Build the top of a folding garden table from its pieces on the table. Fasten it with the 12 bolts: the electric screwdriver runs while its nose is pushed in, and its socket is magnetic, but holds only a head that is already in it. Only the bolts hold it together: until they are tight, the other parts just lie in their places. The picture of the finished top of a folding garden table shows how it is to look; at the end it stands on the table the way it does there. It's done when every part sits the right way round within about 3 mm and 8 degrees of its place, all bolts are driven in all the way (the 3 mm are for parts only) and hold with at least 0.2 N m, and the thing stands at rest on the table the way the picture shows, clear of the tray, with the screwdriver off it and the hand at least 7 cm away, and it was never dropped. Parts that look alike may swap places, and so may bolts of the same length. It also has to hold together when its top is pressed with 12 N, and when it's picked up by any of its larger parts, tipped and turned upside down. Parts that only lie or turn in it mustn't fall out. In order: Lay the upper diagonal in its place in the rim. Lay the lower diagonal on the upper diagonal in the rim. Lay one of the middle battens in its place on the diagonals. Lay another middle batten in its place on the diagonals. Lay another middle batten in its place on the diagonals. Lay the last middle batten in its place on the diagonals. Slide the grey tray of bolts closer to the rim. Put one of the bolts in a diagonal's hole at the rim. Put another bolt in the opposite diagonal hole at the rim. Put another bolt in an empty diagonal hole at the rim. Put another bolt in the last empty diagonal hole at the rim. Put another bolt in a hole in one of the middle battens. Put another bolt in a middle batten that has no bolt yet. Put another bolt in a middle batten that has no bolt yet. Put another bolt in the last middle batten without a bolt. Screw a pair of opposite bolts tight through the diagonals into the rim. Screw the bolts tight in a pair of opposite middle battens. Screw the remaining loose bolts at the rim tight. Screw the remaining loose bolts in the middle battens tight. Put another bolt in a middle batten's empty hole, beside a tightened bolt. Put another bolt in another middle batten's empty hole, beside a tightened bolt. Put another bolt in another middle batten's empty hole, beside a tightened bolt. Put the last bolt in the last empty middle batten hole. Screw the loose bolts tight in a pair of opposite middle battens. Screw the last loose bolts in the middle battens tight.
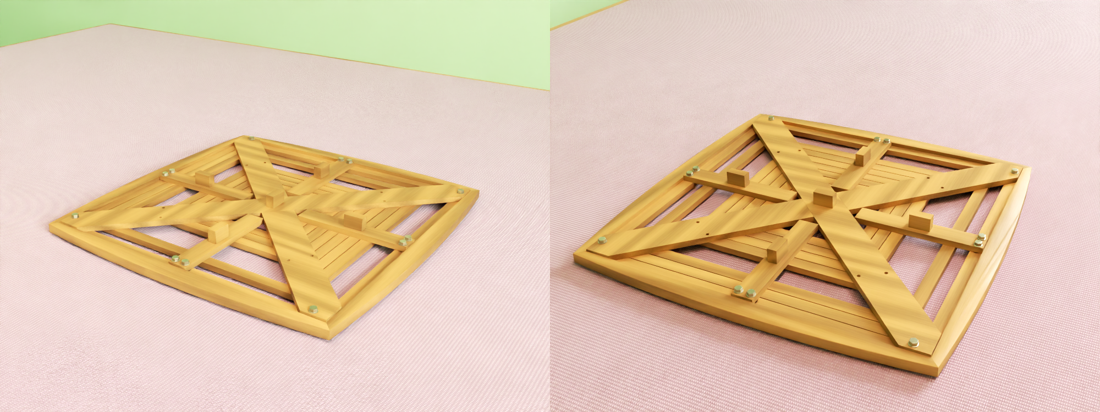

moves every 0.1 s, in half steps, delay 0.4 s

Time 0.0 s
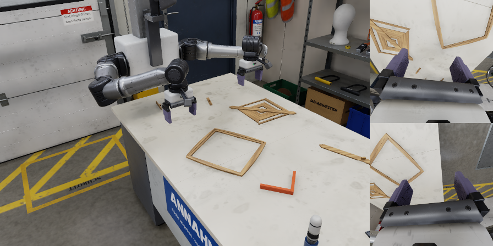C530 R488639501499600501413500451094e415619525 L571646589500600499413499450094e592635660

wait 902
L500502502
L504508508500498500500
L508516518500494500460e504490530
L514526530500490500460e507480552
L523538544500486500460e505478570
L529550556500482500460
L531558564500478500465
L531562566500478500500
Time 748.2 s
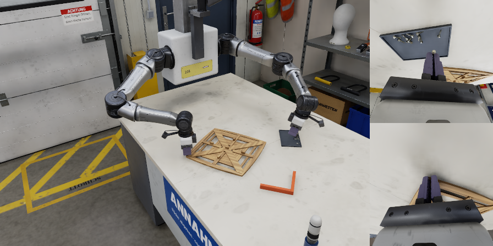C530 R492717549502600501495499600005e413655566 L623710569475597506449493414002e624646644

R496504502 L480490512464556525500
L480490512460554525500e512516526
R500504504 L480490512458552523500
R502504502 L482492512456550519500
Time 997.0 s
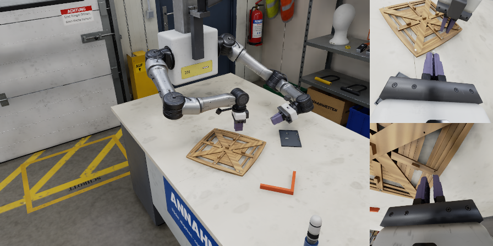C530 R559706584501600500495500600012e479658561 L598697580410538480478499598002e626683671

R562460491
R556480495
R548500499
R542512501
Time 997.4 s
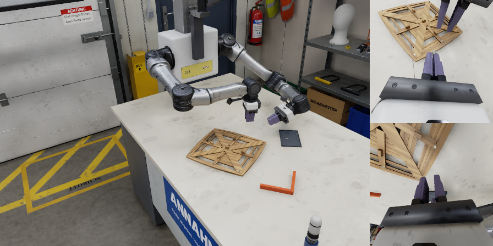C530 R573692581501600501495499600015e490649563 L594697579410538480478499598002e625684671

R534516502
R524514502
R514510502
R508506500
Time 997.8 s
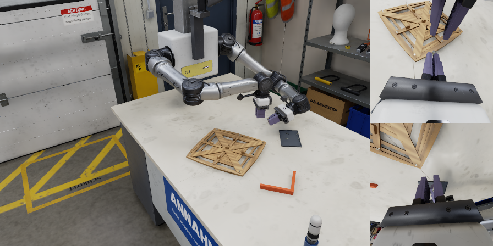C530 R585688580501600502495499600012e502645569 L594697579410538480478499598002e625684671

hold
hold
hold
hold
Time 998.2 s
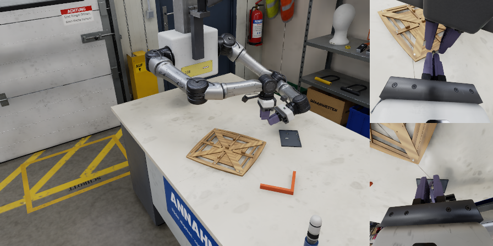C530 R590691580501600501495499600012e507646573 L594697579410538480478499598002e625684671

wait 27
R500502500
hold
hold
hold
hold
hold
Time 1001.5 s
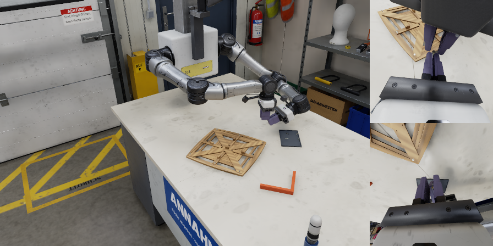C530 R590691580501600501495499600012e508646573 L594697579410538480478499598002e625684671

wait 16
R500500500500500500487
hold
hold
hold
hold
hold
hold
hold
L500500500500502500514
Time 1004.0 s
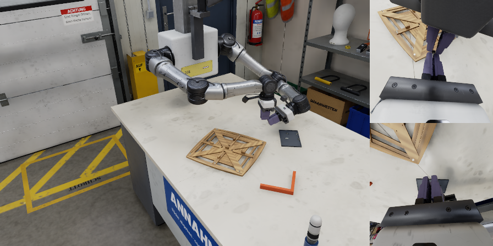C530 R590692580501600501495499600005e508646573 L594697579410538480478499598002e625684671

L500500500500502500510
L500500500500500500500
hold
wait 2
R498500500 L502500500
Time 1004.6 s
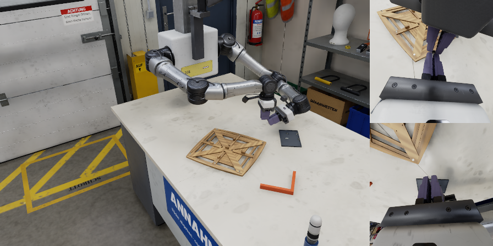C530 R590692580501600501495499600005e508646573 L594697579410538481479499598004e625684670

R496496500 L506502500
R488490498 L514506504
R474486496 L524510508
R456492497 L538510509
R434504497 L556504513
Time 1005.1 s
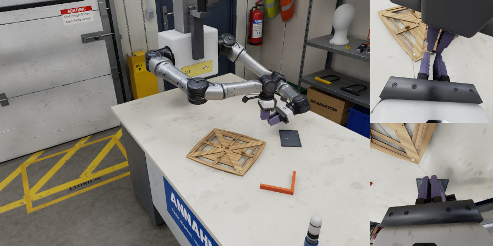C530 R590691580501600501495499600004e507646573 L594697579410538481478499598012e625684670

R418514497 L568498517500500496500e518474504
R410520495 L570494517504500486500
R408522495 L566492515508500472500
R408522495500500502500 L558490513509500456500
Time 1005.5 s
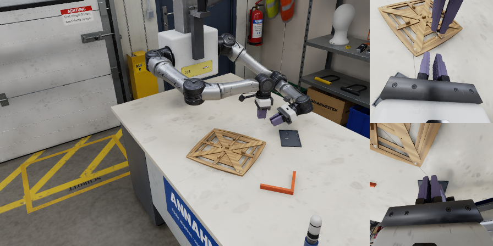C530 R584689580501600501495499600004e502646569 L600699581410538481478499598012e626683671

R408522495 L552484513513500444500
R408522495 L552484513515500438500
R408520495 L554484513517500436500
R406522495 L552482511517500438500
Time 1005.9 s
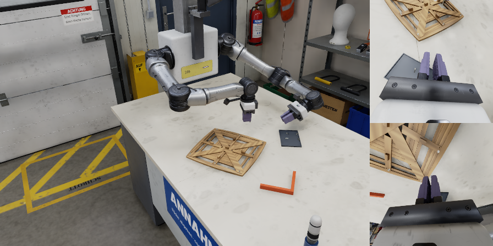C530 R563694579502600501495499600004e479650559 L616698584417552482478499598012e632674672

R404522495 L546482511513500446500
R404522495 L530488508509500462500e510466500
R406522495 L518492506506500478500
R408522493
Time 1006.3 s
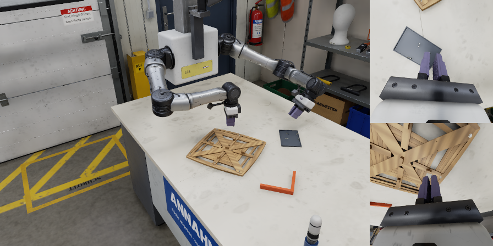C530 R545698578501600501495499600004e465652557 L627695587445583489478499597012e636665673

R418526495 L500500500500502498500
R438530497
R464534499
R486536498
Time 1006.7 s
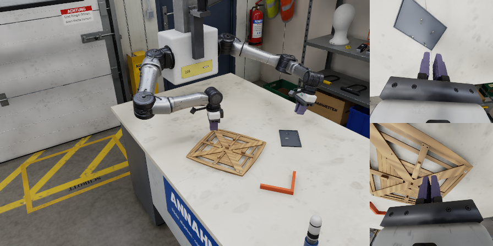C530 R524702577501600501495499600004e444653557 L634692588473596495477499597012e639658673

R498532500
R500522500
R500510500
hold
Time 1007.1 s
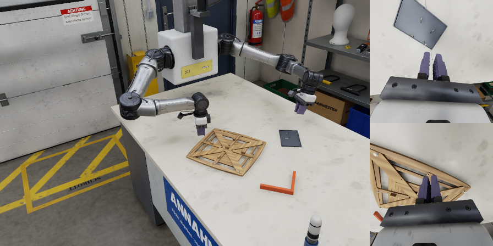C530 R510709577501600501495499600004e430655560 L634692588474596495478499597012e639658673

R500502500
hold
R500500500
hold
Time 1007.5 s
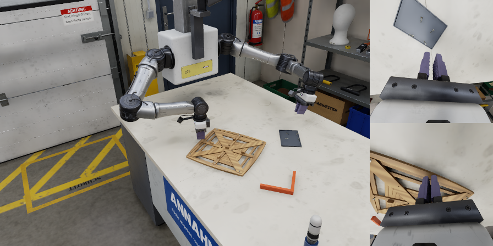C530 R510714577501600501495499600004e429657561 L634692588474596495478499597012e639658673

hold
hold
hold
hold
hold
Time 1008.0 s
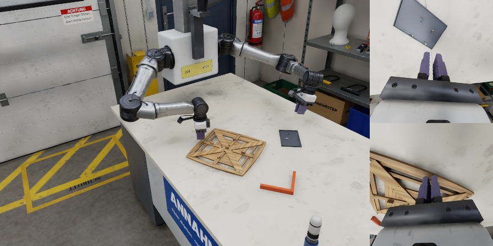C530 R510714577501600501495499600004e429657561 L634692588474596495478499597012e639658673

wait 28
R500502500
R500504498
R500506498
R500506500
hold
R500502500
R498502500
R498502500
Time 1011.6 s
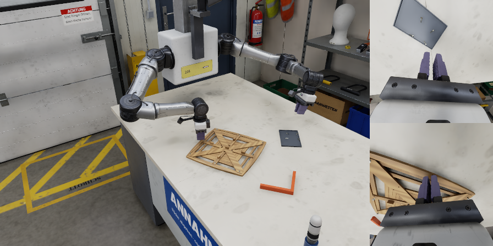C530 R510715576501600501495499600004e429658561 L634692588474596495478499597012e639658673

R500504500
hold
R500502500
R500502500
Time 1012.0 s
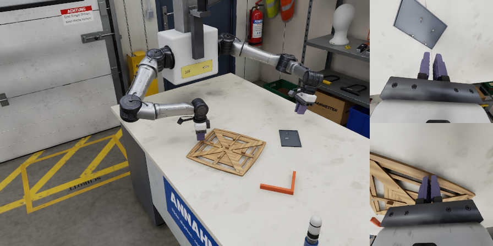C530 R509716577501600501495499600004e429658561 L634692588474596495478499597012e639658673

hold
hold
hold
hold
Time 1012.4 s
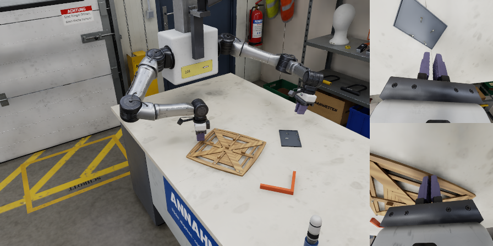C530 R509716577501600501495499600004e429658561 L634692588474596495478499597012e639658673

hold
hold
hold
hold
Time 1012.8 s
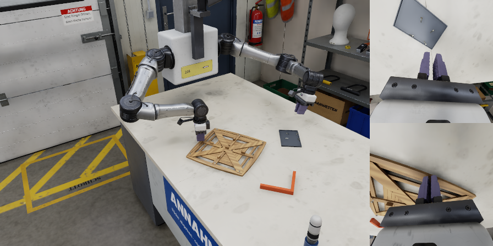C530 R509716577501600501495499600004e429658561 L634692588474596495478499597012e639658673

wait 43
R500502500
R500506502
R502508502
R502506500
R502504498
L502500500
R500502498
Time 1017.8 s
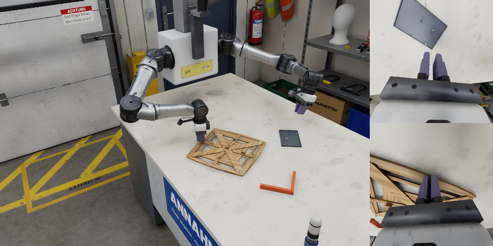C530 R509717577501600501495499600004e429659561 L634692588474596495478499597012e639658673

R500504500
hold
R500504502
hold
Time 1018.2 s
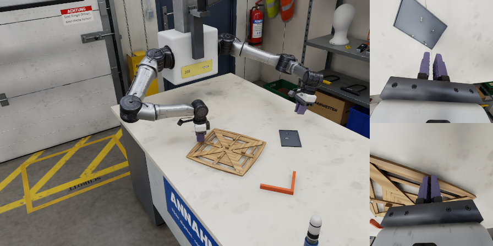C530 R509717577501600501495499600004e429659561 L634692588474596495478499597012e639658673

R502504502
hold
R502504500
hold
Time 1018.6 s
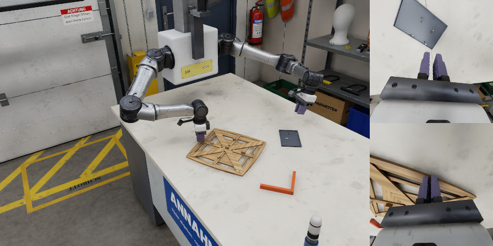C530 R509717577501600501495499600004e429659561 L634692588474596495478499597012e639658673

R502504500500500500514
R502504500500500500507
hold
hold
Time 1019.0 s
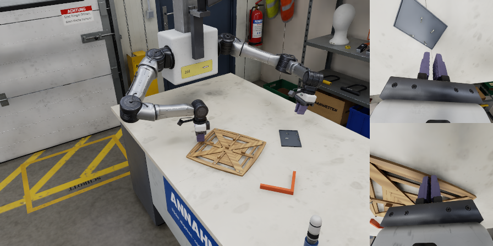C530 R509717577501600501495499600004e429659561 L634692588474596495478499597012e639658673

hold
R500500500
hold
hold
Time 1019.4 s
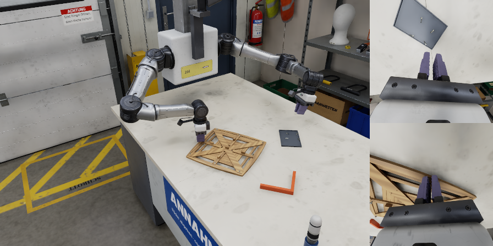C530 R509718577501600501495499600011e429659561 L634692588474596495478499597012e639658673

R500498500
R500496500
R500488500
R500478500
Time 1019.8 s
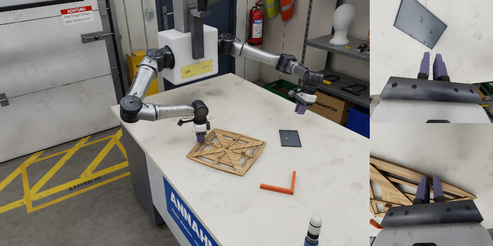C530 R510718577501600501495499600011e429659561 L634692588474596495478499597012e639658673

R500470500
R498466500
R498466500
R500472500
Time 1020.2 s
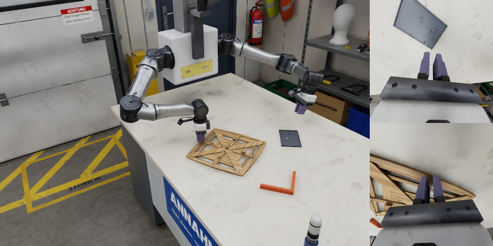C530 R510716577501600501495499600011e429659561 L634692588474596495478499597012e639658673

R500482500
R500492500
hold
hold
